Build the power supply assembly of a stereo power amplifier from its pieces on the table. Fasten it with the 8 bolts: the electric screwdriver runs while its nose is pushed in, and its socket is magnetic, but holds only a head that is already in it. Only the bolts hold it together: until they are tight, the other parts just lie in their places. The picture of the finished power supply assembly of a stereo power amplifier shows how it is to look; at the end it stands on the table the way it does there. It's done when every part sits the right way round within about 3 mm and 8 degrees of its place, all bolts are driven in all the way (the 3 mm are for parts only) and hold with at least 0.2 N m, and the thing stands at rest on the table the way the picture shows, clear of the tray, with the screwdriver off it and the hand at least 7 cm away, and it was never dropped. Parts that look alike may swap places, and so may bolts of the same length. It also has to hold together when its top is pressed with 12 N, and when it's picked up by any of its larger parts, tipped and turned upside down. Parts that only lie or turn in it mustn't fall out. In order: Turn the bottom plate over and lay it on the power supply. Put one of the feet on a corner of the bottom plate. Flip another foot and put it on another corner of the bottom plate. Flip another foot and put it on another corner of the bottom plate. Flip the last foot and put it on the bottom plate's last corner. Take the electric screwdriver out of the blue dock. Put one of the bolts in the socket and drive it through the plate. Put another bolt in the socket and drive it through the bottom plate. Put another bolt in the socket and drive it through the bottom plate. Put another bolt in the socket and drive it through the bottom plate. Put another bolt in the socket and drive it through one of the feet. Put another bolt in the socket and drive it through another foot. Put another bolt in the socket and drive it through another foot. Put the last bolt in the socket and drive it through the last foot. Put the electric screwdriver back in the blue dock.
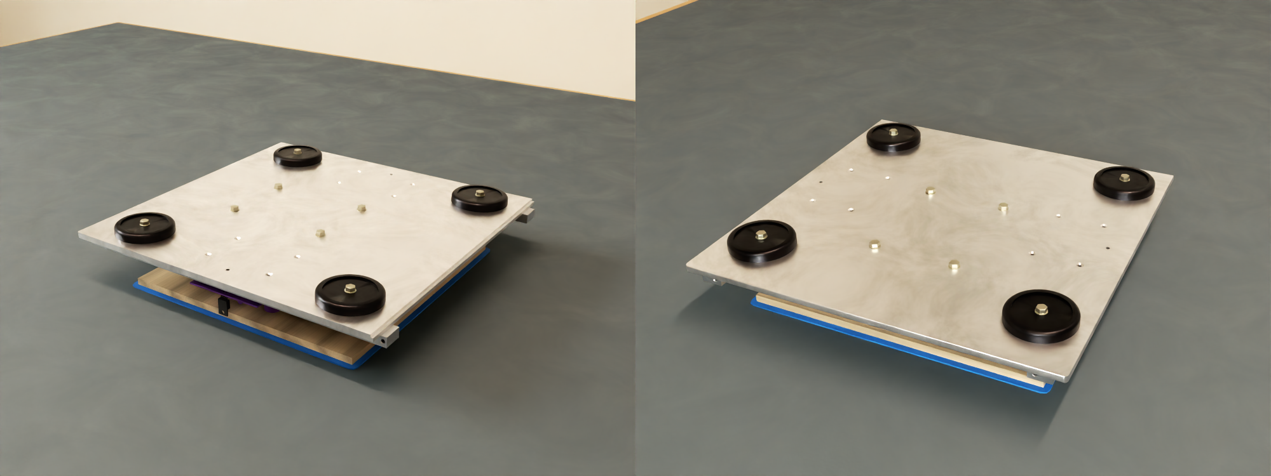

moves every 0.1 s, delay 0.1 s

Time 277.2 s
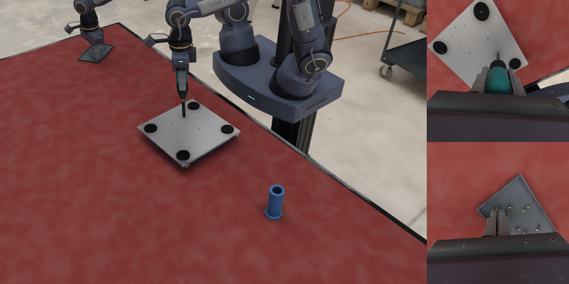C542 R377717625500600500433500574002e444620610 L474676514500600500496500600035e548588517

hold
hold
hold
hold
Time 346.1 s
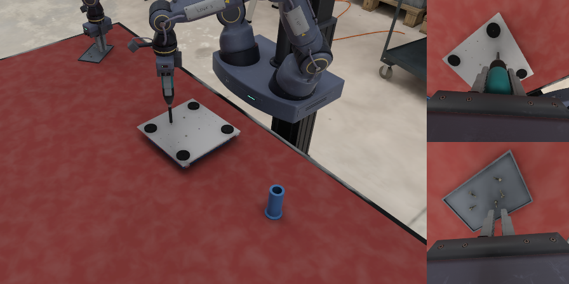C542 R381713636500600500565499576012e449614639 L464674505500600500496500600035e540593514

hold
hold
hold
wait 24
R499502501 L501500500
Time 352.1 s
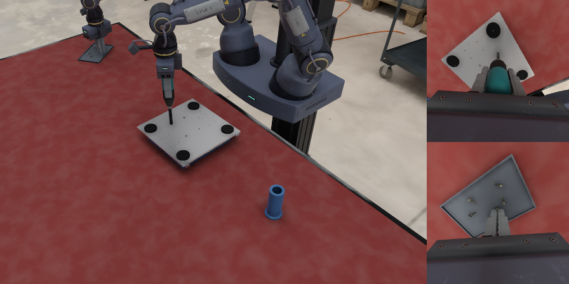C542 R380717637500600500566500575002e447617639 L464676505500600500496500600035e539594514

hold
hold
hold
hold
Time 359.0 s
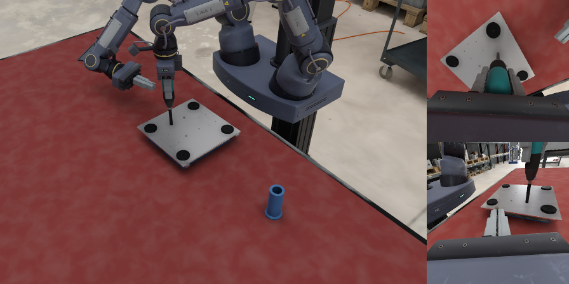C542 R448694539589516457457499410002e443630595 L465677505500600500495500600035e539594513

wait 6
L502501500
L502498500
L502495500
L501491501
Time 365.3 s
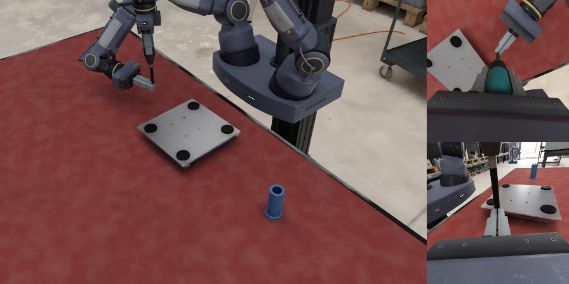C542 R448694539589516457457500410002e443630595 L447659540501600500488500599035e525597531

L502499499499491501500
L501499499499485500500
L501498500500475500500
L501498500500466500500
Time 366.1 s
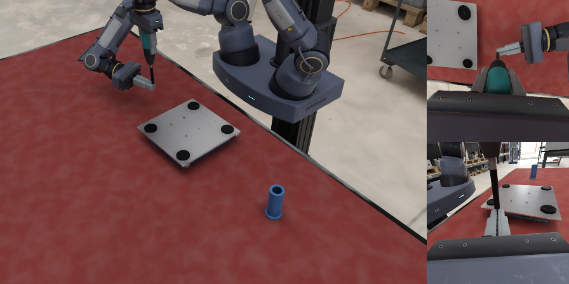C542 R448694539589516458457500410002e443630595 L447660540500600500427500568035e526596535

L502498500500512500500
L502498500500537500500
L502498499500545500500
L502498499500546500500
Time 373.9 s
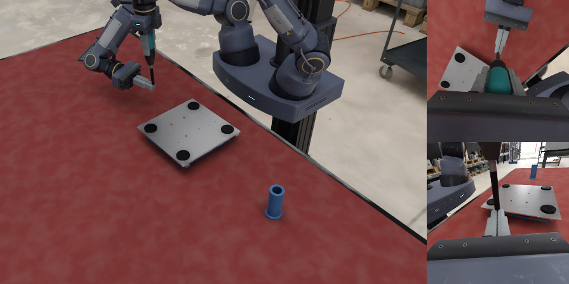C542 R448694539589516457457500410001e443630595 L448660540500600500530500596035e525598529

hold
hold
hold
hold
R498500502 L502497500
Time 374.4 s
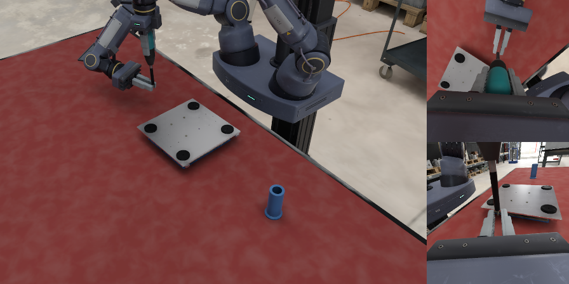C542 R448694539589516458457500410012e443629595 L447660540500600500530500596035e525598529

R492500505 L502494499
R488500508501500503500 L503491498
R488501509503500508500 L505489497
R485501515505500513500 L509490493
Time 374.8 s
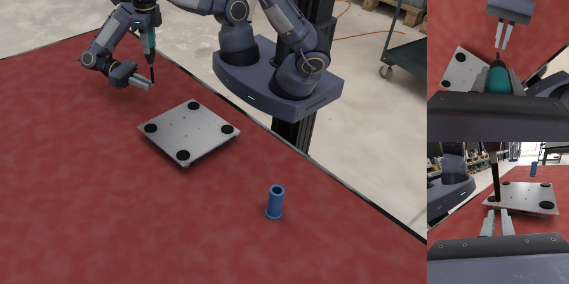C542 R444694542589519458457500410012e442630596 L448658539500600500530500596035e526598529

R480501524506500516500 L512492489
R474502533507500517500 L515496485
R472505539507499517500 L518498483
R470506542507499516500e503491509 L520499480
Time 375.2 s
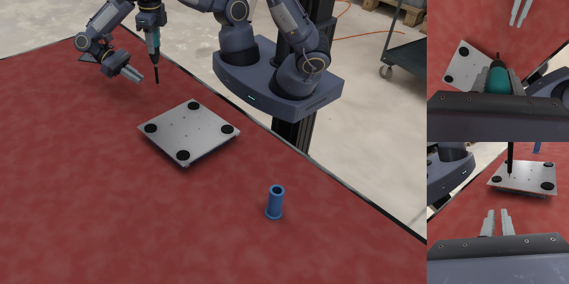C542 R434696554581543461457498410012e444624600 L453656534500600500530500596035e531595526

R470505543507500515500 L520499479
R470503544507500514500 L521500480
R471502543506499513500 L521501482
R471503546506499513500 L521502481
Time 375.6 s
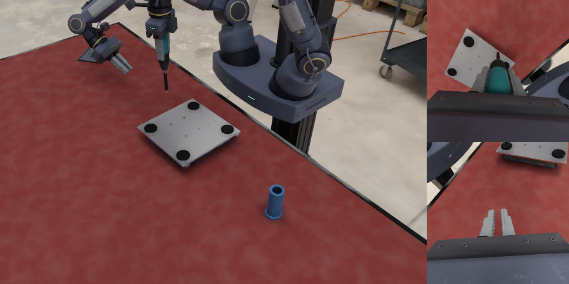C542 R420698573569564467458498409012e445620605 L461657525500600500530500596035e539591521

R472504547505499513500 L521503481
R473504548505499513500 L522503481
R473504547506499512500 L522503481
R471504547506500513500 L521503481
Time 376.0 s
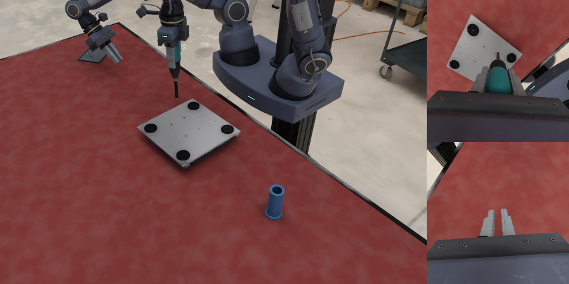C542 R407700594556578473460497409012e444618611 L470659517500600500530500595035e547588517

R470503544506500513500 L520503481
R470502545506499513496 L519504482
R471503547506499513500 L519506483
R472504550506499514500e497504511 L518508484
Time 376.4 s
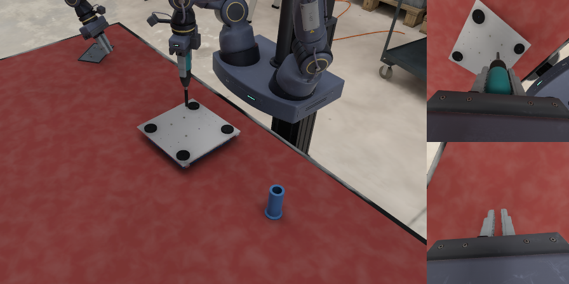C542 R393702614540590481461498408012e443620618 L479661509500600500530500596035e555587514

R474506547507499515500 L516509486
R474508546508500516500 L514511486
R475509542508500517500 L513512488
R479510534507499517500 L510511491
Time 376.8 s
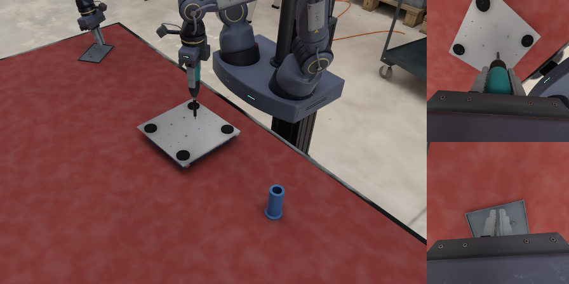C542 R381705635519598491462499408006e442621623 L485667503500600500530500596035e560586512

R484510524507499515500 L507509494
R490511516505500511500 L504508496
R494512509503500506500 L503507498
R497509505 L502504500
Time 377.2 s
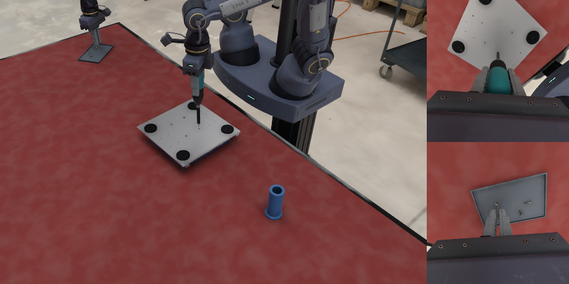C542 R375711644501600499463499407006e443619625 L487671500500600500530500596035e560586511

R499504502
hold
hold
hold
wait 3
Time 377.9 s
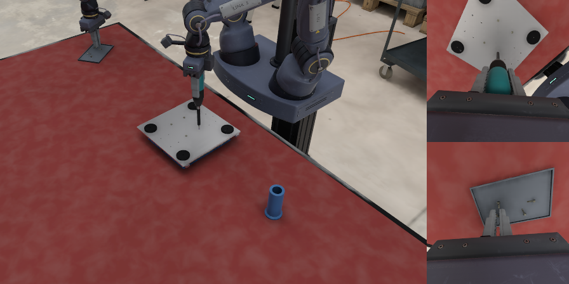C542 R374713645500600500463500407006e442621625 L487672500500600500530500596035e560586511

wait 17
L501500499
L501501499
L502502499
L502502499
hold
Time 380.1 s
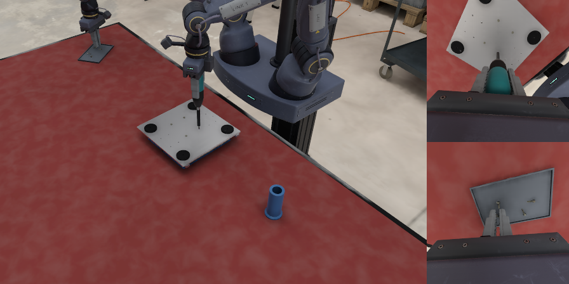C542 R374713645500600500463500407006e442621625 L487673500500600500530500596035e560586511

L500499499
L501499499
L503499500
L503499501
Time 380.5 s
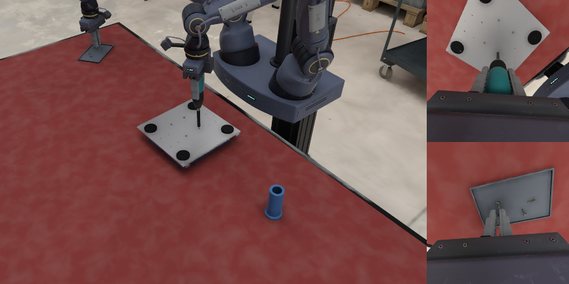C542 R374713645500600500463500407006e442621625 L487674500500600500530500596035e560587510

L501499502
L501498501
hold
L502499499
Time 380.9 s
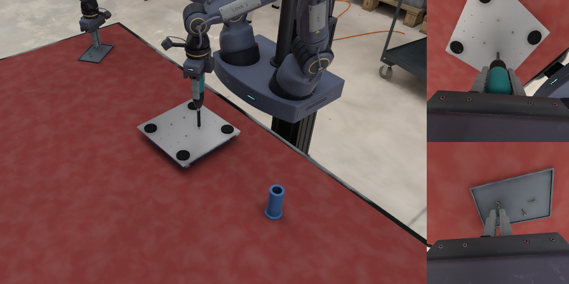C542 R374713645500600500463500407006e442621625 L487674500500600500529500596035e560586511

L501500499
L501500499
hold
hold
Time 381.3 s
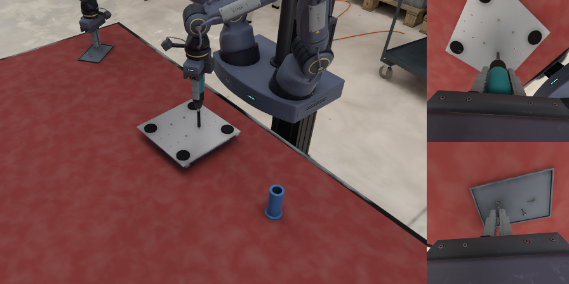C542 R374713645500600500463500407006e442621625 L487674500500600500530500596035e560587510

hold
hold
hold
hold
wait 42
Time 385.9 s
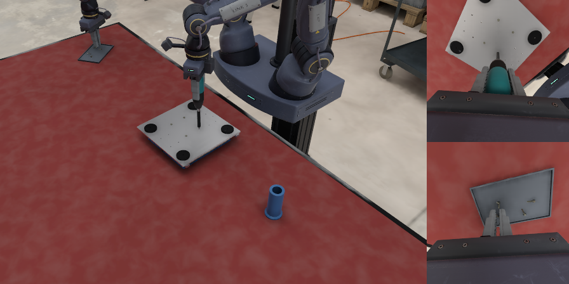C542 R374713645500600500463500407006e442621625 L487674500500600500530500596035e560587510

hold
R502500499
R502504498
R502506498500499500500 L501500500
R502506498 L501501500
R502505499 L502501500
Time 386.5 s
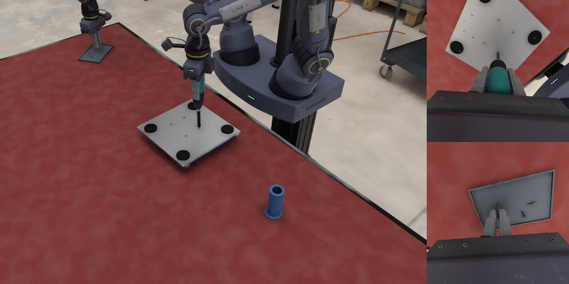C542 R374714645500600500463500407006e442621625 L487674500500600500529500596035e560587510

R501504499 L502501500
R501503499500500500494 L501501500
L501502500
L502504499
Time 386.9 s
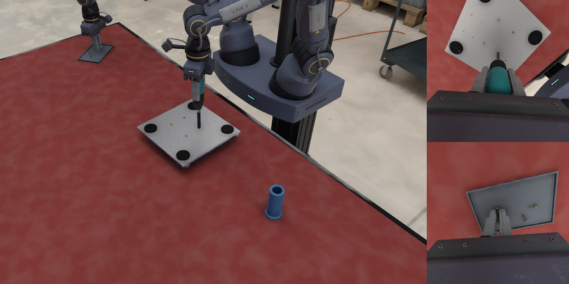C542 R374717644500600500463500407006e441622624 L487675500500600500529500596035e559587510

L502504499
L501503499
hold
hold
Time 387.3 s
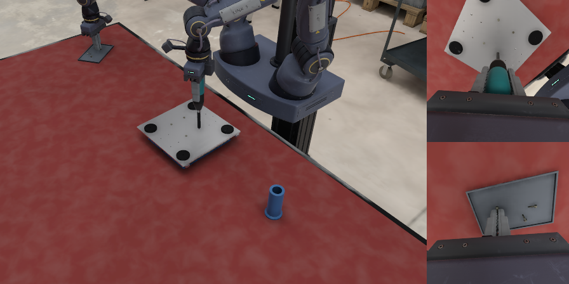C542 R374717644500600500463500407002e441622624 L487676500500600500529500596035e559587510

hold
hold
hold
hold
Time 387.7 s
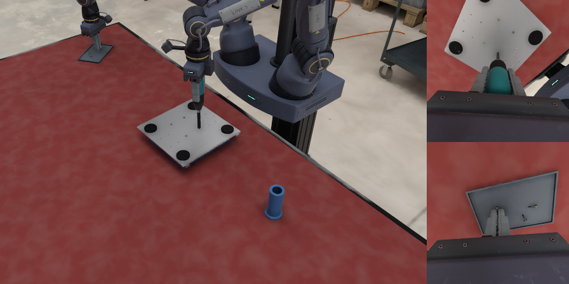C542 R374717644500600500463500407002e441622624 L487676500500600500529500596035e559587510

hold
hold
hold
hold
